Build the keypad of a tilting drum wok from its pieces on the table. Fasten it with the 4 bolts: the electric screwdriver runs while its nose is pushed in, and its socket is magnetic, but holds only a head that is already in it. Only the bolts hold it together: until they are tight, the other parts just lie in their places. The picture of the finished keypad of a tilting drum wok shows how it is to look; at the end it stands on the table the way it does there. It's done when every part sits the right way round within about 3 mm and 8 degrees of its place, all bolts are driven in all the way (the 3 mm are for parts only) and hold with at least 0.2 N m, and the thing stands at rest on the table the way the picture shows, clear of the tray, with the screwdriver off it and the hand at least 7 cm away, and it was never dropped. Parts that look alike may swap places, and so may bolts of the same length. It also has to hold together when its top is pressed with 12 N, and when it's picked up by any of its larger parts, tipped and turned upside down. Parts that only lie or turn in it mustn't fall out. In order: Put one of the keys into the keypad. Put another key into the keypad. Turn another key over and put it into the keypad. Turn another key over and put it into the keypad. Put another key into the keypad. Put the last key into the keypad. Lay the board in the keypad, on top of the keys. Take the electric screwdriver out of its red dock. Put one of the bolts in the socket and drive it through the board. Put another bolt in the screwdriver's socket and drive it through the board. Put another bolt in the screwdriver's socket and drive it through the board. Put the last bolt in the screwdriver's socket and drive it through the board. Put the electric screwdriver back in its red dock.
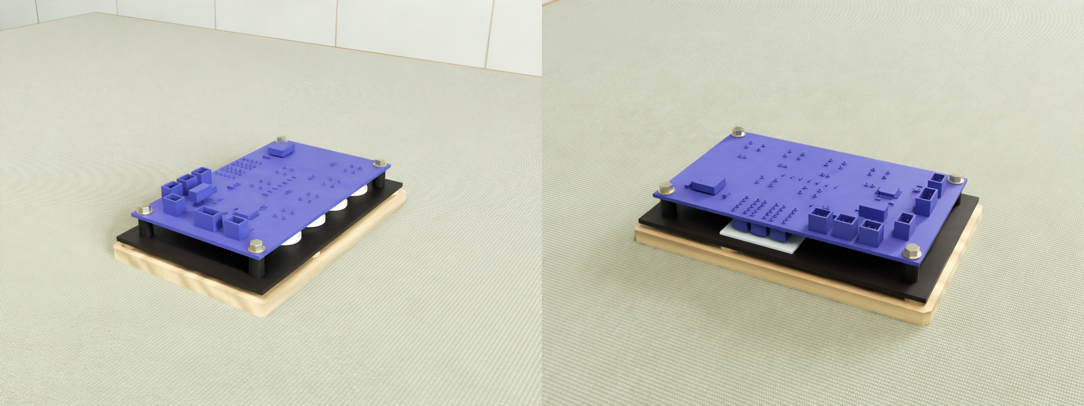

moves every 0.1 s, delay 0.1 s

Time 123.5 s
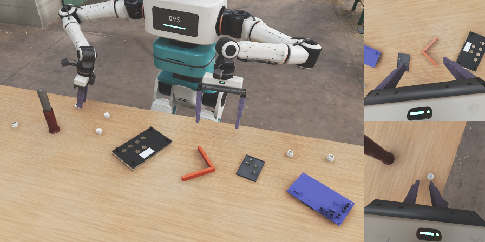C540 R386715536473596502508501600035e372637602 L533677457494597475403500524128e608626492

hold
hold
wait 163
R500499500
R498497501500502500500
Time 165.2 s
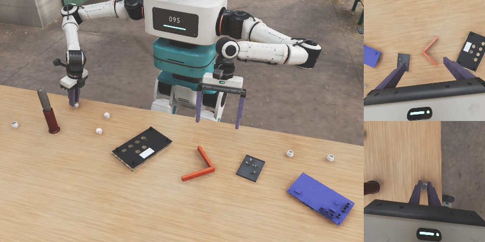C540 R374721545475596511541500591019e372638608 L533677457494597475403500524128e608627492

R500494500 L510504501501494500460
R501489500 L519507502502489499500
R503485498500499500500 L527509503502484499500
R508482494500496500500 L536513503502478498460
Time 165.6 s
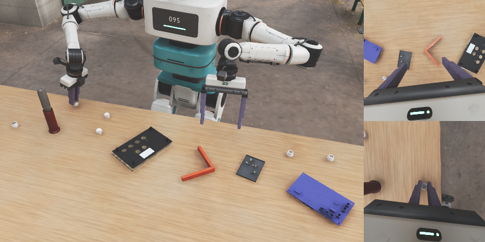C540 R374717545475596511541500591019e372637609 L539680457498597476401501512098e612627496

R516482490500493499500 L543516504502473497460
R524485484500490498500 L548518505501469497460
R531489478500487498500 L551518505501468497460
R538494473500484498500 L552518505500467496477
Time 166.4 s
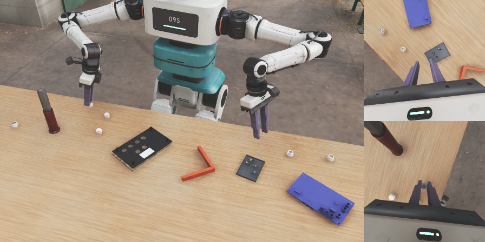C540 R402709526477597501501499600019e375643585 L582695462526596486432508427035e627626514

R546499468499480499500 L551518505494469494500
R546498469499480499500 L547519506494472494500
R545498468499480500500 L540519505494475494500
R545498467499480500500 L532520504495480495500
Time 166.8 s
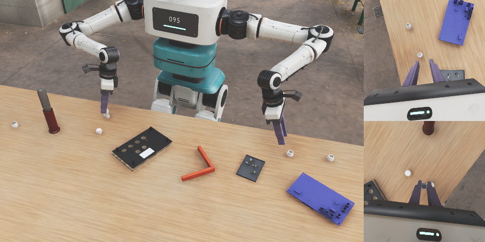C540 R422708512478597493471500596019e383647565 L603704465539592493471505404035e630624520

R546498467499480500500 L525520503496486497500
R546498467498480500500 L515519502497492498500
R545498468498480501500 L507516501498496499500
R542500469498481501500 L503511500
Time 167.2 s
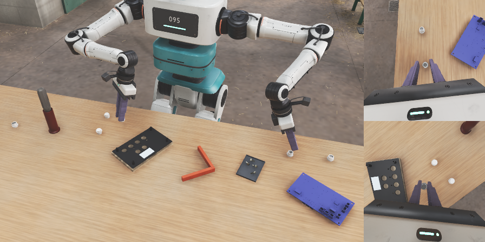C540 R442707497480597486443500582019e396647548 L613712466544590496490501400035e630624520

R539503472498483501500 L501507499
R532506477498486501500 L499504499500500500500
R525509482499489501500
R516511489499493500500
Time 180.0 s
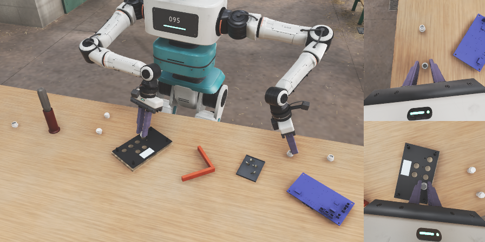C540 R462714484483596479422500563019e409648538 L613715465544590496491500400035e629625519

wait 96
R500501500 L500501500
R500504500 L500505500
R501506501 L500509501
R501506501500500499500 L500510501
R500505500 L500508501
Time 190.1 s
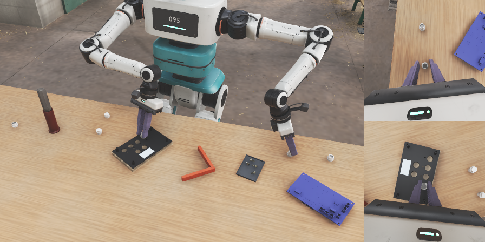C540 R462716484483596479422501563019e409649539 L613718466544590496491500400035e629626518

R500504500 L499507500
R500504500 L499505499
L500503500
R500501500 L500501500500500500465
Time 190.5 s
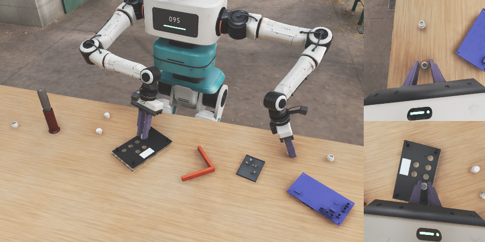C540 R462718484484596479422501563019e409650539 L613720466544590496491500400035e628626518

R500501500 L500500500
hold
hold
hold
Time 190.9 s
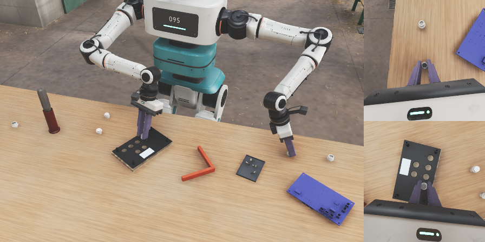C540 R462718484484596479422501563019e409650539 L613720466544590496491500400019e628626518

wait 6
Re498481495
hold
hold
hold
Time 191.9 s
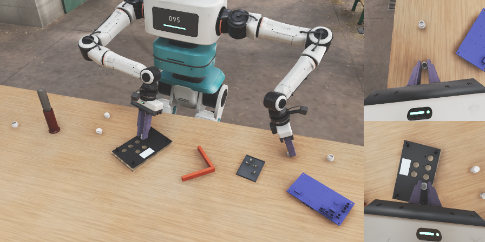C540 R462718484484596478422501563019e409645538 L613720466544590496491500400019e628626517

hold
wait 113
R500501500500499500516
hold
hold
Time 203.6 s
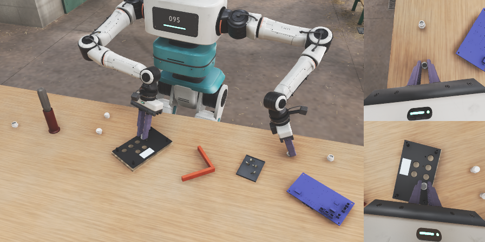C540 R462718484484596478422501562023e409645538 L613720466544590496491500400019e628626517

hold
hold
R500497500 L500497500
R500494500 L500494500
R499490500500501500500 L499489500
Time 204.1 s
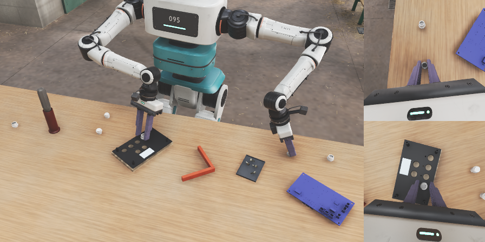C540 R462717484484596478421501562035e409644538 L613719466544590496491500400019e629626518

R496487501 L497485500500501500500
R490486502500502500500 L489483500501503500500
R483485504500503500500 L481483501501505501500
R474486506501504500500 L471485501501509502500
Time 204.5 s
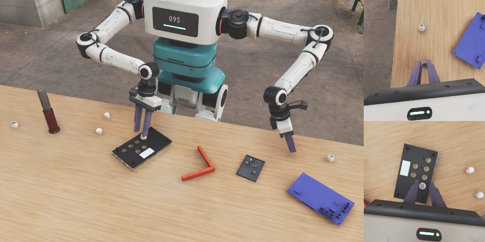C540 R459712485484596478423501564035e405641539 L609713466543590495488501401019e629625519

R466489508501506500500 L462489501502512502500
R458493510500507500500 L453493501502514503500
R452496511500508500500 L446497502502515503500
R449497512500509501500 L444499502502516503500
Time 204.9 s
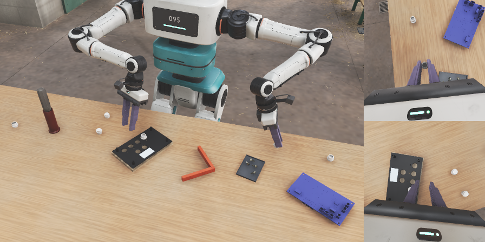C540 R442707489482596480429501571035e393638549 L592708466539592489470502405019e625628512

R450497512500509501500 L443501500502517503500
R454500511500508501500 L443500500501517503500
R460504509501507500500 L443499502501517503500e473512471
R469509507501506500500 L444499502500518502500
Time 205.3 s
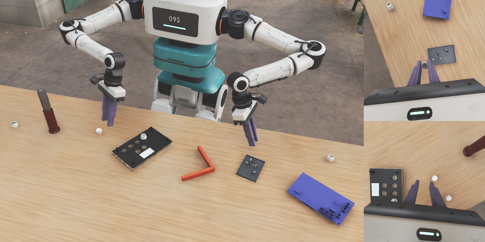C540 R422707494479596483439501579035e383637561 L566708467531593482446502416019e614635499

R477511505500504501500 L444499501500518502500
R485512504500502501500 L444499502500517502500
R492513502500501500500 L443499501500517502500
R497511501500501500500 L443499502499518501500
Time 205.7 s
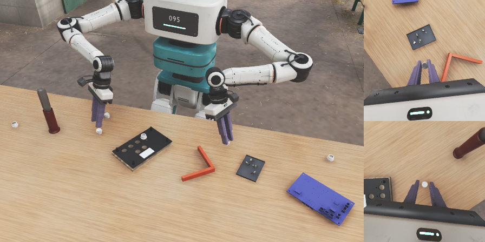C540 R413711495478596484443500582035e381638565 L541708467523594475426501433019e598641487

R499507500 L442499502499517501500e455506479
R500504500 L442498502498517501500
L443498502498518501500
L443499502498518501500
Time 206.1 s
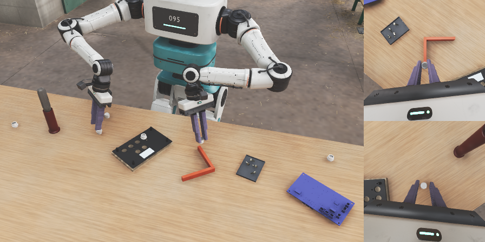C540 R412714496478596484443500582035e382639565 L516707468515594468411499455019e577644479

L443499501497517500500
L442498501497517500500
L442498502497517500500
L446499502497516500500
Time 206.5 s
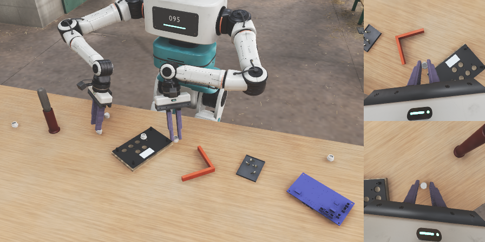C540 R412714496478596484443500582035e382639565 L493707469508592463403499477019e561644477

L450502502497515500500
L458506501497513500500
L467509500497510500500
L479511500498507500500
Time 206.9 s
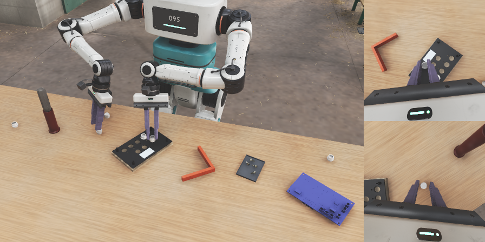C540 R412714496478596484443500582035e382639565 L471708469500591458400500499019e543643478

L488512501499504500500
L495511501
L499508500
L500504500
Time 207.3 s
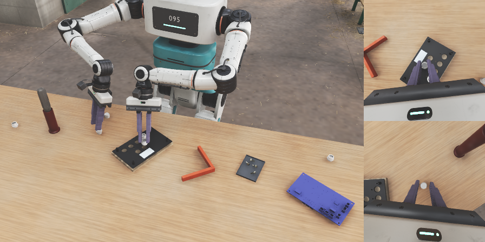C540 R412714496478596484443500582035e382639565 L465713470498590456400501506019e538645480

hold
hold
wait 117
R500501500 L500502499
R501506500 L499505499500501500500
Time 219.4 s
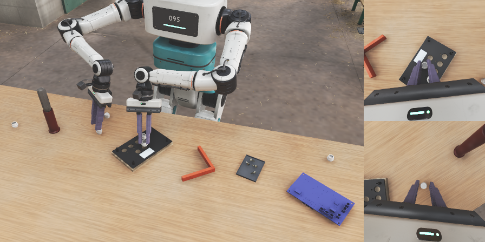C540 R412714496478596484443500582035e382639565 L465713470498590456400500506019e538645480

R501509500 L499507500
R500510500 L500507500
R500509500 L500505500
R500507500 L500504500
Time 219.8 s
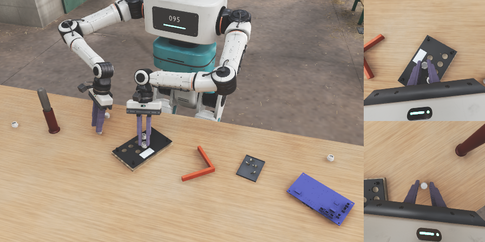C540 R412718496478596484443500582035e382641565 L465716469497590456400500507019e538647480

R500505500 L500503500
L500502499
R500501500499500501465
L500501500
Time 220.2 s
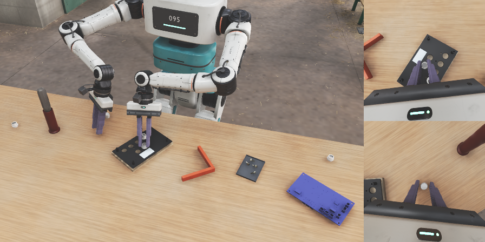C540 R412720496477596484443500582035e382642565 L465717469497590456400500507019e538647480

R500500500500500500500
hold
hold
hold
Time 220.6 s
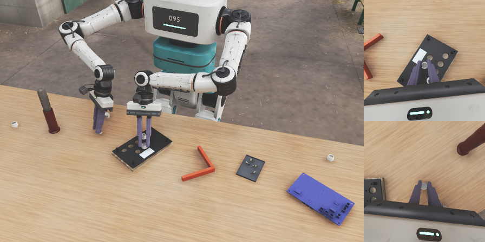C540 R412720496477596484443501582019e382642565 L465717469497590456400500507019e538647480

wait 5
Re500506501 Le495483496
hold
hold
hold
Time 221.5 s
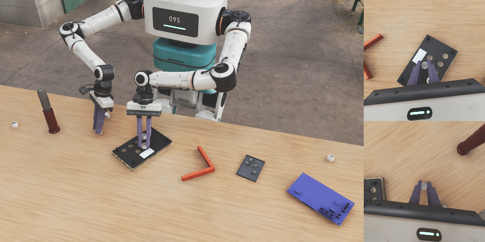C540 R412720496477596484443501582019e382643565 L465717469497590456400501507019e537643479

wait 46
L500501500500500500516
hold
hold
hold
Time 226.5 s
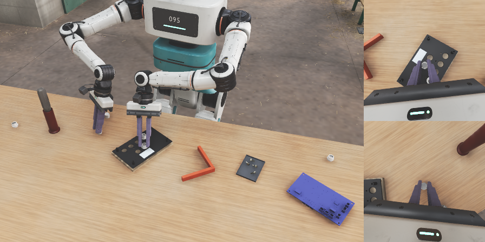C540 R412720496477596484443501582019e382643565 L465718469497590456400501507035e537643479

hold
R500498500 L500498500
R500494500 L500495500
R500489500 L500490500500500501500
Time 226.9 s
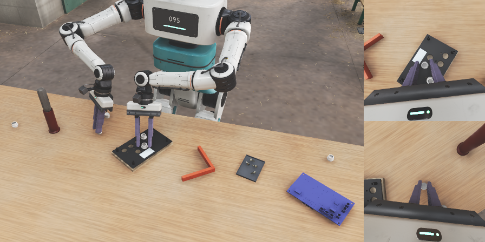C540 R412719496477596484443501582019e382643565 L465717469497590456400500507035e537642479

R501485500500500499500 L500486500500499502500
R505481499498502496500 L501482499502498505500
R509478497497503493500 L502479500503498508500
R514478495495504488500 L503478500504496513500
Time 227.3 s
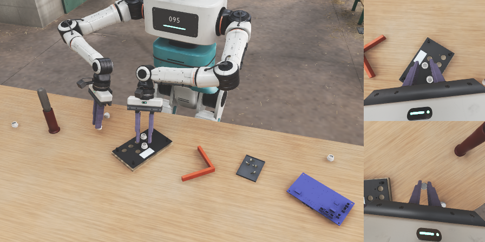C540 R414711495482597482446506584019e381640567 L465709469491590458400493505035e542639477

R518479494493506484500 L504480501506495518500
R522482493492508480500 L505482501509494521500
R526483491491509477500 L505483501511493524500
R527484490491509475500 L505483501512493525500
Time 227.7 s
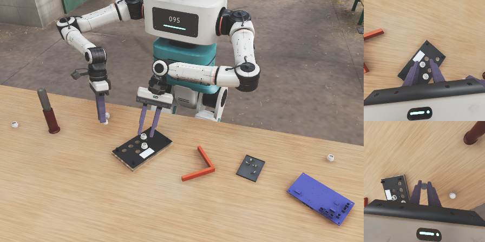C540 R424702492507595470461530587019e377640574 L467701470467588467408462493035e563640476

R528484490493509474500 L506483501513494524500
R527483491494508474500 L506482501515494524500
R527482491495507473500 L506482502516495523500
R527482492496507473500 L506482502517496522500
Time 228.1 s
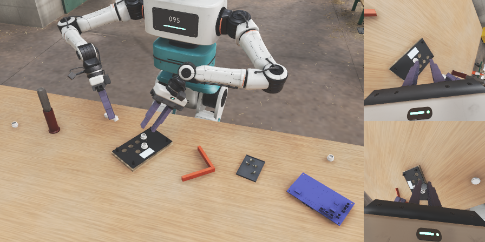C540 R436694488539583459488549587019e376644582 L470693471439577481428436473035e586644482

R527481492497507473500 L506481502519496522500
R526480492498506472500 L507480502520497521500
R526480492499504472500 L508479502520498520500
R526480493500503472500 L506480503519499519500
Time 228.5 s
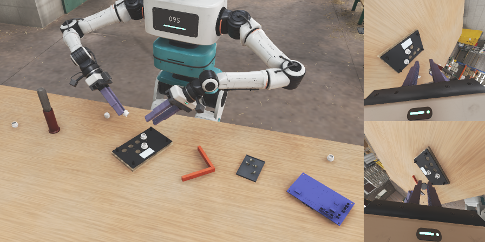C540 R447686484565559453517550585019e377650586 L473684472418557497452428450035e602645490

R525480493501502473500 L504482503518500517500
R521482494501501476500 L499485504516500514500
R517485496501501481500 L494488505513500510500
R512489497501501486500 L490492507508501507500
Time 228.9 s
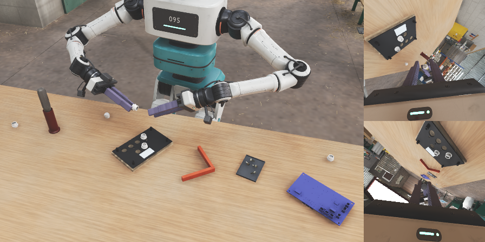C540 R456678482581534452535539585019e380659586 L473677473408538508467434433035e605649494

R508493498501500490500 L489495508504501504500
R505497499500500494500 L490498506
L492499504501500501500
L495500503
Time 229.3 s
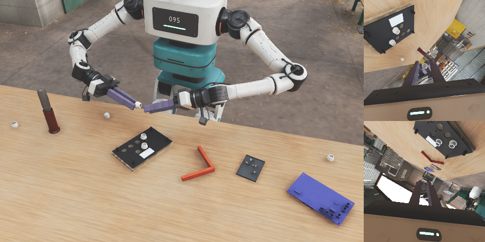C540 R459676481583526451539535585019e382662586 L469676476406534510469435430035e603651493

hold
R500500500
hold
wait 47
L497500502500500499500
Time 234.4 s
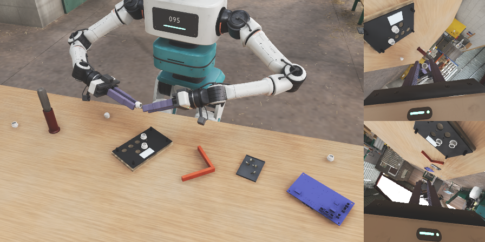C540 R459676481583526451539535585019e382662586 L468676476406533510469435430035e602651493

L493501504
L491501505
L491500505
L492500504
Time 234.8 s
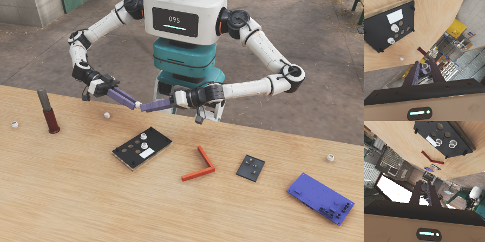C540 R459676481583526451539535585019e382662586 L465676477407534510469435430035e600651491

L494500503499500499500
L495499502
L496500502500500500465
hold
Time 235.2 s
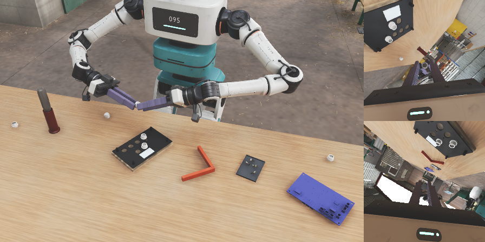C540 R459676481583526451539535585019e382662586 L463676479407535510468435431035e598651490

hold
hold
hold
hold
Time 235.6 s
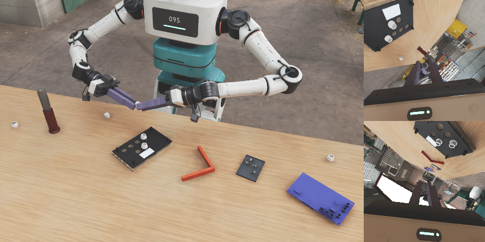C540 R459676481583526451539535585019e382662586 L462676479407535510468435431019e598651490

hold
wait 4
Le498517507
hold
hold
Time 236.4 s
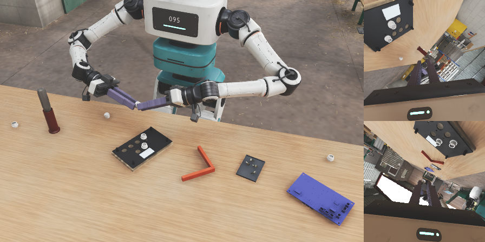C540 R459676481583526451539535585019e382662586 L462676479407535510468435431019e598655492

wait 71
R500500500500500500516
hold
hold
hold
hold
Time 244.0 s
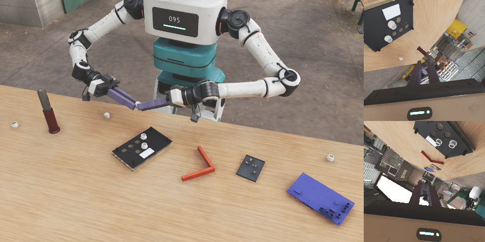C540 R459676481583526451539535585030e382662586 L462676479407535510468435431019e598655492

hold
R498500501
R496500502
R492501504500500501500
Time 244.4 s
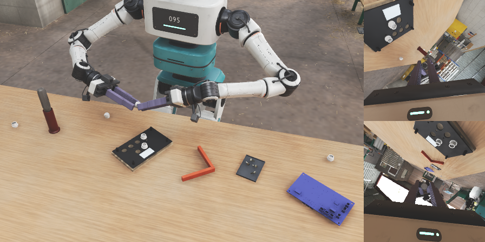C540 R458676481583526451539535585035e382662586 L462676479407535510468435431019e598655492

R488502507501500502500
R484504510501500505500 L501500500
R481508513502499509500 L502501499498500499500
R480511516503499513500 L503504498494501497500
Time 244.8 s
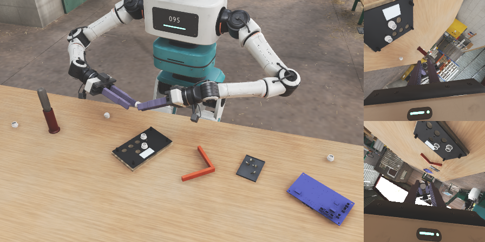C540 R452677485582531452537536586035e379658591 L463676479407535510468435431019e598655492

R480514518504499516500 L502507498489502495500
R481516520504498520500 L500510498484503492500
R481518522505497523500 L499515498478505489500
R480519523506496523500 L497518499474507487500
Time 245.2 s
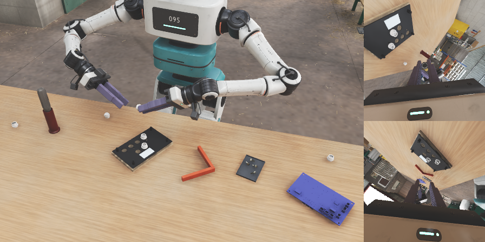C540 R444684493571555456524539589035e375649595 L463680478411545505459426446019e596652489

R480519523507496523500 L494520499472508484500
R479519523507496524500e496483497 L493520499471509482500
R479518523507495524500 L494519498471511481500
R479518523508495523500 L494519498473513481500
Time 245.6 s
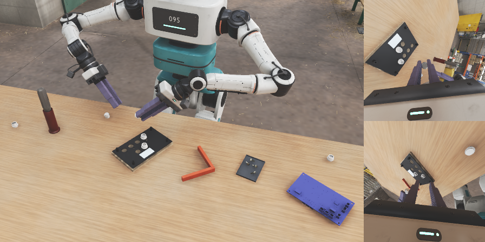C540 R435692503549581466505536593035e373642595 L461689478425565493436424487019e585650483

R479518523509495522500 L494520498475514480500
R479517523509494522500 L494520499476515478500
R479515522510494522500 L494519500477516477500
R480515521510495521500 L495518500480517477500
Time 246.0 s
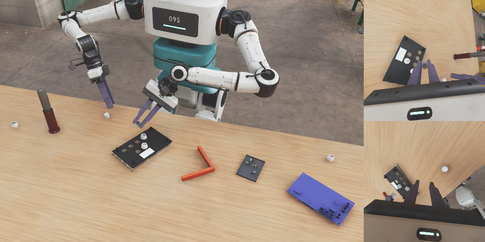C540 R426700513521596481487522597035e373640590 L458697477445581479418451529019e566645477

R482516520509495519500 L496519500483517477500
R485517517508495515500 L497519500486515480500
R488519513506496511500 L497520501489512484500
R492518509504498508500 L498520501492509488500
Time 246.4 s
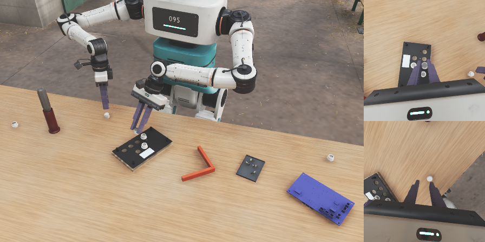C540 R418707521496600494477505597035e375641585 L456706477466589469419489557019e549641477

R496516505503499505500 L499517500495505493500
R498513502 L499514500498503497500
R500509501 L500510501
R500505501 L500506501500500500500
